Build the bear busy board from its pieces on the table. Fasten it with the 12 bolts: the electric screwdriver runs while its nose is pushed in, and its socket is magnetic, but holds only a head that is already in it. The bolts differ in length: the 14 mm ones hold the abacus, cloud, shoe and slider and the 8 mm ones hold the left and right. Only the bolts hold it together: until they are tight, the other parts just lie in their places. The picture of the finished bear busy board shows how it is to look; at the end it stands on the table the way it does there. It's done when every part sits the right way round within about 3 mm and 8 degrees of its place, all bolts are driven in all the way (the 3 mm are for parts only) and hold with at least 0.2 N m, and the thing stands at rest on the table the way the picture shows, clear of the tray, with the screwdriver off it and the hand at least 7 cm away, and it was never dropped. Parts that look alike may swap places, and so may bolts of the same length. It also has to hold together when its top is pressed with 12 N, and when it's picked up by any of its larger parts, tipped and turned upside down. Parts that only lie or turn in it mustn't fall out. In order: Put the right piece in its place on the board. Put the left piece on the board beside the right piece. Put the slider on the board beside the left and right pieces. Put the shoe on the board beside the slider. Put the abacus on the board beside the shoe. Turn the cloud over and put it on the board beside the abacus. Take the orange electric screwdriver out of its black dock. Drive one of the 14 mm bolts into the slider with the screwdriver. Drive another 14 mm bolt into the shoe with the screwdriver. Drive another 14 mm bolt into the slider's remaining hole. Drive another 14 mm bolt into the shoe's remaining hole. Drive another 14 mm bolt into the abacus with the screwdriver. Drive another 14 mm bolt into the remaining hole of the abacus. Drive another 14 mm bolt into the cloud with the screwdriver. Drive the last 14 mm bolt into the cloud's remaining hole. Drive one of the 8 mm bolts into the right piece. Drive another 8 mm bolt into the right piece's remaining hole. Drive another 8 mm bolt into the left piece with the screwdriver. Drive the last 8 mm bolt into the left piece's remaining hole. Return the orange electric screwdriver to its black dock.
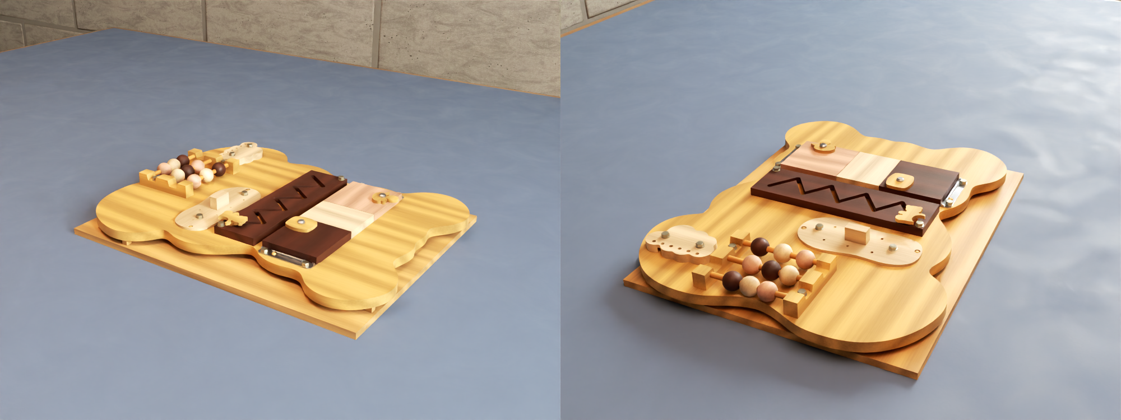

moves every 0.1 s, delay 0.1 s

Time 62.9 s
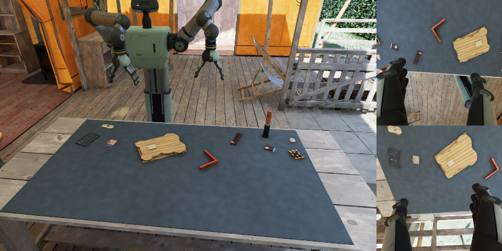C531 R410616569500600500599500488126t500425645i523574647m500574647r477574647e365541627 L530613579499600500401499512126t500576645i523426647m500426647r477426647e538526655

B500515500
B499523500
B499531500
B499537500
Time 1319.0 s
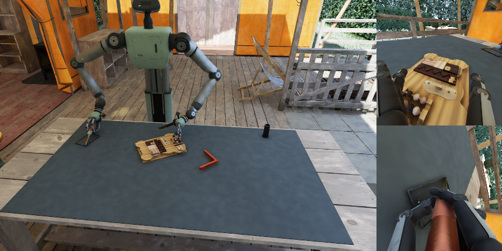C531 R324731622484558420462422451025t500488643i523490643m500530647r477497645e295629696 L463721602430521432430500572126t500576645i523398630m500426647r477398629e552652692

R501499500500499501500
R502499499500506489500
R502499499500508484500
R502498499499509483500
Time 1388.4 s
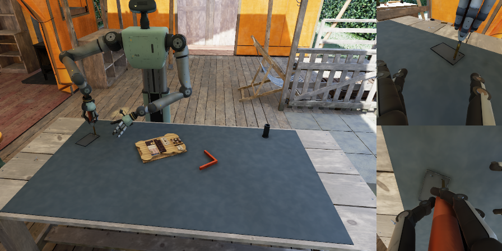C531 R326711624496600493600505501025t500486643i523492643m500529648r477498645e286614681 L366723619414542470467500594126t500576645i523398630m500426647r477398629e496675672

R501501501
R501500501
hold
hold
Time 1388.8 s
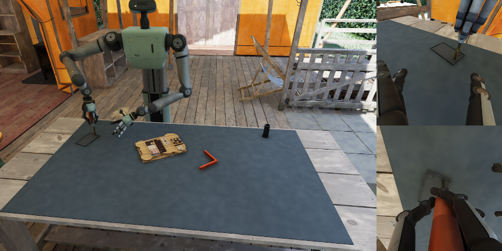C531 R326713624496600493600505501025t500486643i523492643m500529648r477498645e286614681 L366723619414542470467500594126t500576645i523398630m500426647r477398629e496675672

hold
hold
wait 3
R502499500
hold
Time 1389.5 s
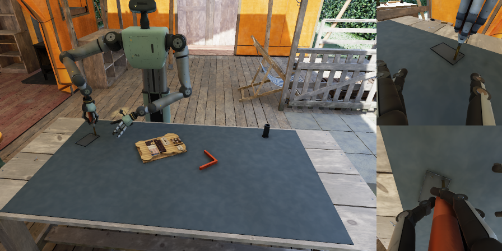C531 R326713624496600493600505501025t500486643i523492643m500529648r477498645e286615681 L366723619414542470467500594126t500576645i523398630m500426647r477398629e496675672

hold
R501498501
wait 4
R501499500
R501500500
Rt500527484
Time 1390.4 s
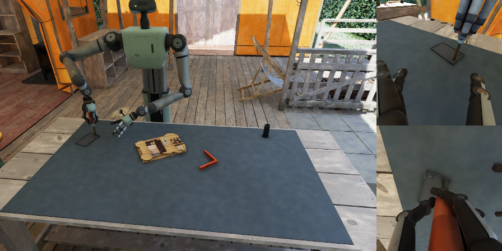C531 R326713623496600493600504501025t500486643i523492643m500529648r477498645e286615681 L366723619414542470467500594126t500576645i523398630m500426647r477398629e496675672

hold
hold
hold
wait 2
R501499500499497501500
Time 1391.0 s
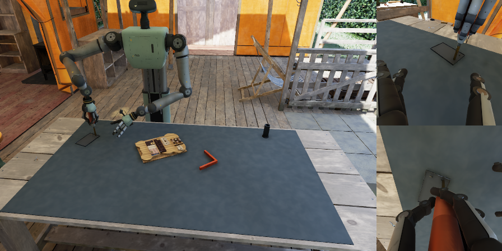C531 R326713623496600494600504501025t500486643i523492643m500529648r477498645e286615681 L366723619414542470467500594126t500576645i523398630m500426647r477398629e496675672

R500499497499492501500
R499498493500484500500i500496497m500471490r500497498
R498498490500476500500
R498498487499470500500
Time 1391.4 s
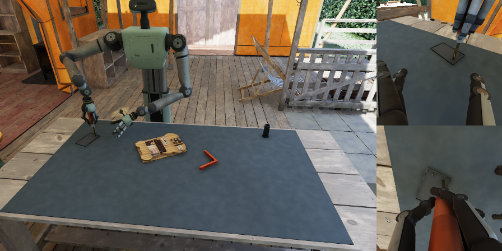C531 R326713621497600493598505519025t500486643i523492643m500529648r477498645e286615680 L366723619414542470467500594126t500576645i523398630m500426647r477398629e496675672

R498498485499467500500i500497499r500497499
R498498484500465500500
R498498484500464500500
R499498484499464500500i500496498
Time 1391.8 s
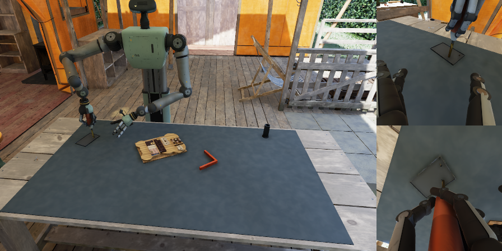C531 R324713614501600492576505565025t500486643i523492643m500529648r477498645e287615677 L366723619414542470467500594126t500576645i523398630m500426647r477398629e496675672

R499499485499464500500
R499499486500464501500e505499486
R500498486500464501500
R500499485499464500500
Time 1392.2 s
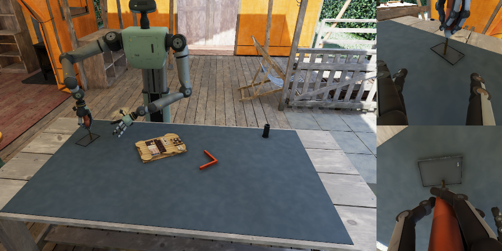C531 R324713607505600494530505595025t500486643i523492643m500529648r477498645e289615672 L366723619414542470467500594126t500576645i523398630m500426647r477398629e496675672

R500500487499465500500
R500500488500465501500
R500500488500464500500
R499499488499464500500
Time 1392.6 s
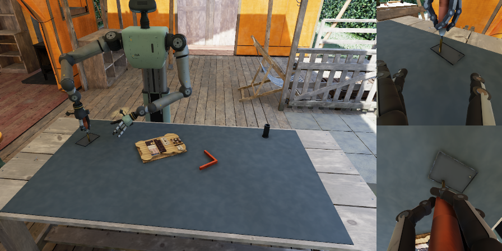C531 R323713601508600497477505597025t500486643i523492643m500529648r477498645e292615665 L366723619414542470467500594126t500576645i523398630m500426647r477398629e496675672

R499499489499465500500
R499499488499470500500
R500499488499477501500
R502499490500486501500
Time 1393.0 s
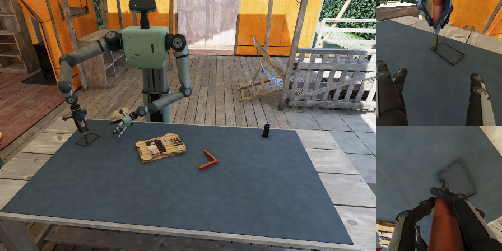C531 R322713596509600501434505575025t500486643i523492643m500529648r477498645e295615659 L366723619414542470467500594126t500576645i523398630m500426647r477398629e496675672

R503498491500496500500
R504499493499503500500
R505499495499506500500t500526484
R506499497499506500500
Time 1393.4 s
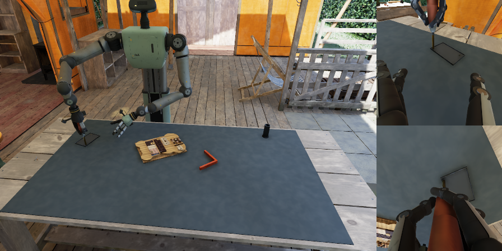C531 R323713592508600502430504572025t500487643i523492643m500530648r477499645e297616656 L366723619414542470467500594126t500576645i523398630m500426647r477398629e496675672

R506499498499505500500m500469489r500496498
hold
R504499500
Ri500495497
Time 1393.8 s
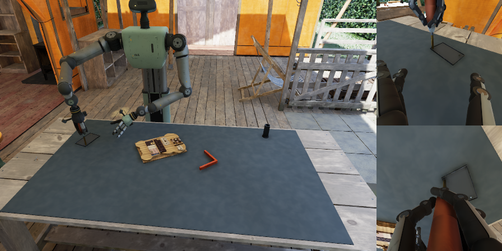C531 R324713592507600502434503575025t500487643i523493643m500530648r477499645e297616655 L366723619414542470467500594126t500576645i523398630m500426647r477398629e496675672

hold
hold
hold
Ri500496498
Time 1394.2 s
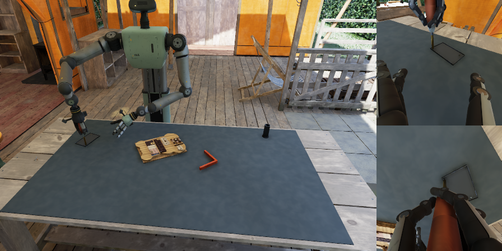C531 R324713592507600502434503575025t500487643i523492643m500530648r477499645e297616655 L366723619414542470467500594126t500576645i523398630m500426647r477398629e496675672

hold
R503499500498499498500
R503499500498496498500
R504498500499492497500
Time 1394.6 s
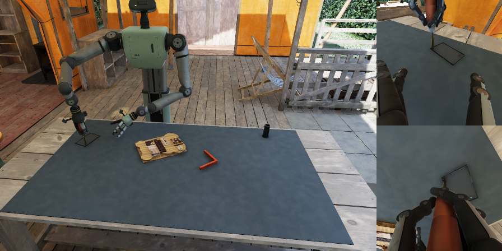C531 R324713592507600502433503574025t500487643i523492643m500530648r477499645e297616655 L366723619414542470467500594126t500576645i523398630m500426647r477398629e496675672

R504498500499488497500
R504496500498487497500
R504493502498489498500
R502490505499492499500
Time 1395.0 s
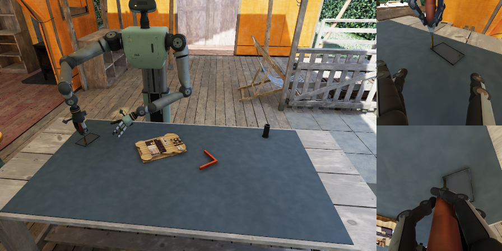C531 R325712591509600502421506561025t500487643i523492643m500530648r477499645e297615655 L366724619414542470467500594126t500576645i523398630m500426647r477398629e496675672

R501489507499496499500
R500490508499498499500
R500493508
R501495505
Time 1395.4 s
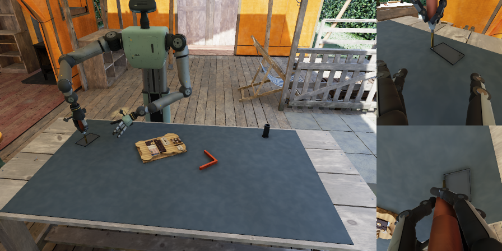C531 R325709594510600502418507556025t500487643i523492643m500530648r477499645e295613658 L366723619414542470467500594126t500576645i523398630m500426647r477398629e496675672

hold
hold
hold
hold
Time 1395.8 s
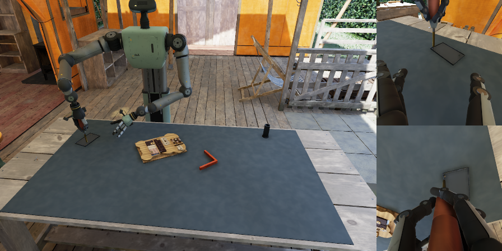C531 R325708595510599502418507556025t500487643i523492643m500530648r477499645e294613658 L366723619414542470467500594126t500576645i523398630m500426647r477398629e496675672

hold
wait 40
R501497502500503501500 L504498500
R501496503500510501500 L510497498
R501495505499519500500 L520496494
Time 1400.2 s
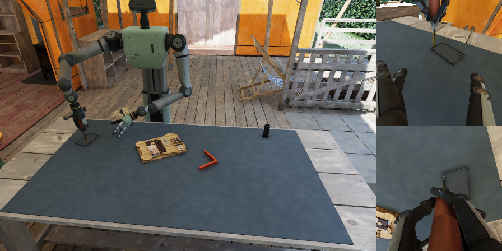C531 R325708595510600501422507562025t500487643i523492643m500530648r477499645e294613659 L367723618414542470467500594126t500576645i523398630m500426647r477398629e497675672

R502494507497528500500 L531494491
R501493509497537499500 L540491489
R501493512497544497500e488495524 L547490488
R500493513496546496500 L549489487e540486495
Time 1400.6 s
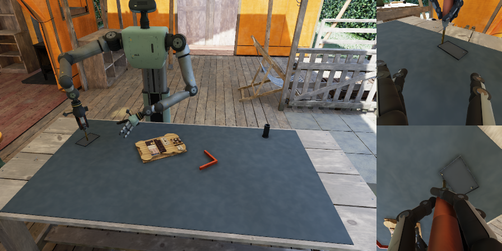C531 R325706599510599492465511593025t500487643i523492643m500530648r477499645e289612668 L384720613414542470467500594126t500576645i523398630m500426647r477398629e511671671

R500495511496545495500 L545488490
R501497511497545493500 L543487491
R501496511496546492500 L545488489
R501497512496546491500 L547488487
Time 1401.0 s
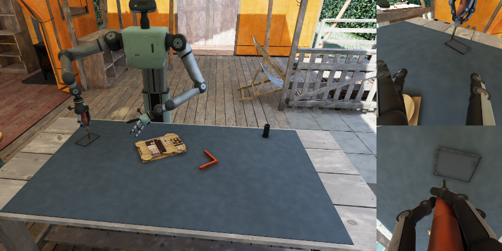C531 R325705603509597479534517592025t500487643i523492643m500530648r477499645e285610680 L404715608414542470467500594126t500576645i523398630m500426647r477398629e527664671

R501497512496544489500 L545489486e531478495
R501497511496543487500i500497499 L545488486
R501498511495545486500 L548486485
R502500512495544485500 L548487487
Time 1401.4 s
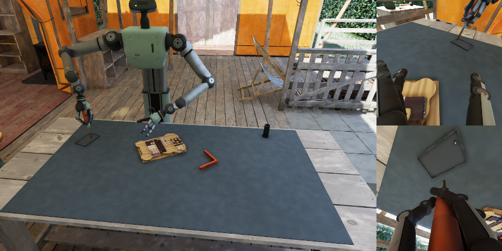C531 R325705607508594466587510548025t500487643i523492643m500530648r477499645e282607690 L424710601414542470467500594126t500576645i523398630m500426647r477398629e541654670

R501500512496542484500i500496498 L545488487
R501500511496541482500 L544490487
R501502511495542480500 L547492485
R501503512494543479500 L548492486
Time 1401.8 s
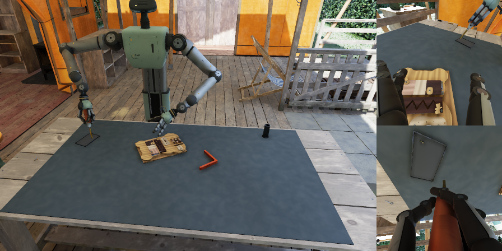C531 R325706611507589455598485486025t500487643i523492643m500530648r477499645e281602698 L444705595414542470467500594126t500576645i523398630m500426647r477398629e551643670

R501503512494543477500 L547491487e518474498
R501503512494540476500 L546490487
R500503512494538476500 L547489486
R500505512494537475500 L546489486
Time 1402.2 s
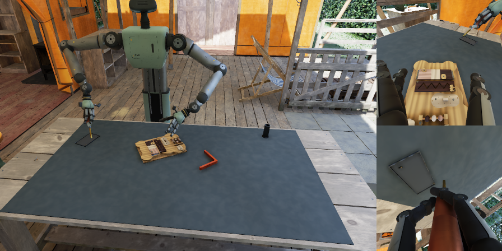C531 R325708616506582443560452436025t500487643i523492643m500530648r477499645e281600702 L465701589414542470467499594126t500576645i523398630m500426647r477398629e559632670

R500506511494538473500 L545489488
R501507511494537471500 L546490489
R501507511493535471500 L549490489
R500508510493533471500 L549490489
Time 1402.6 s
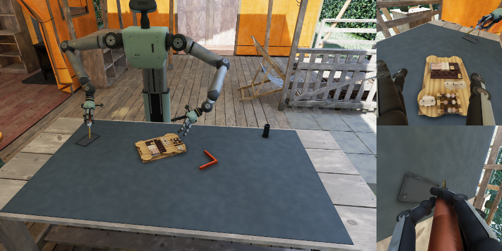C531 R325711620504574433494433426025t500487643i523492643m500530648r477499645e281602704 L486697583414542470467499594126t500576645i523398630m500426647r477398629e563624670

R500510511493534469500 L547490490
R500510511493533468500e503519498 L545491489
R500510511493531468500 L546491487
R499510510493530467500 L544490487
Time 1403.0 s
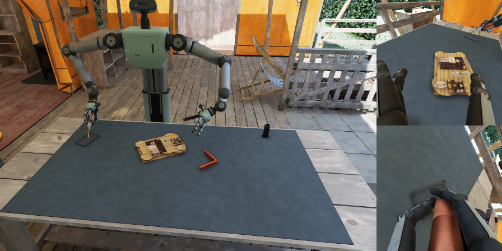C531 R325716624502565424431446452025t500487642i523492643m500530648r477499645e282610704 L507693577414542470467500594126t500576645i523398630m500426647r477398629e564619667

R500513512493529466500 L539490489
R500513511493525469500 L531492491
R501512509494518476500 L520494494
R501510506496512485500 L511496497
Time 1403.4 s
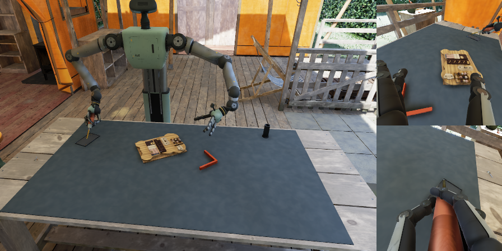C531 R325721628501556417403482487025t500487642i523492643m500530648r477499645e285620705 L521689572414542470467500594126t500576645i523398630m500426647r477398629e563618662

R500508503499506493500t500525485
R499504501500502498500r500495498 L500499501
R500501501
hold
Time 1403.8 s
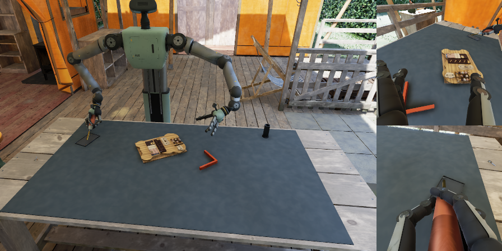C531 R325724629500555417401488493025t500487642i523492643m500530648r477499645e286623705 L522689572414542470467499594126t500576645i523398630m500426647r477398629e563617661

R500499501
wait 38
R500500499
R500502496
R500503493
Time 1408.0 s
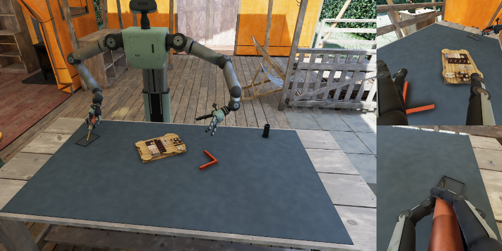C531 R325724628499556417401488493025t500487642i523492643m500530648r477499645e287624705 L522689572414542470467500594126t500576645i523398630m500426647r477398629e563617661

R499504491
R499504492
R500504495
R500505497
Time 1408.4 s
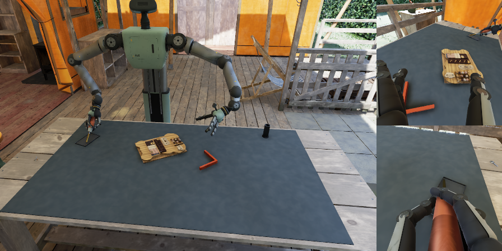C531 R325727624499555417401488493025t500487642i523492643m500530648r477499645e287626703 L522689572414542470467499594126t500576645i523398630m500426647r477398629e563617661

R500505498
R500503497
R501501496
R502500497
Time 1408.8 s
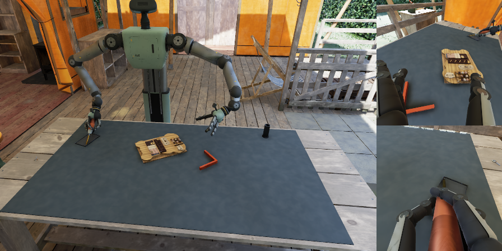C531 R325729622499555417401488493025t500487642i523492643m500530648r477499645e288628703 L522689572414542470467500594126t500576645i523398630m500426647r477398629e563617661

R501500497
R500499497i500496498
hold
R500499500
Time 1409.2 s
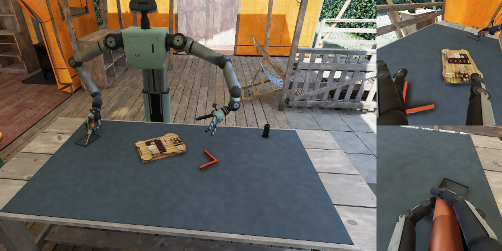C531 R325729621499555417401488493025t500488642i523492643m500530648r477499645e288628702 L522689572414542470467500594126t500576645i523398630m500426647r477398629e563617661

hold
hold
R500500500500499499500
hold
